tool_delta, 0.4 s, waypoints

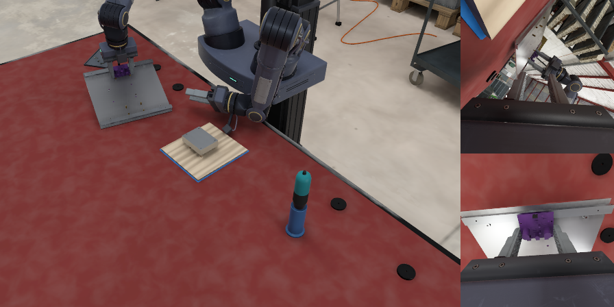R -366 786 1287, -9 98 19, 91 0 41, 55. L -121 798 1169, -95 0 31, -18 -81 -56, 38. Base. Camera 872, 0 67 74, 100 0 0

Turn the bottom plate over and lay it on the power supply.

R476561468487516544490 L500500500 B500500500
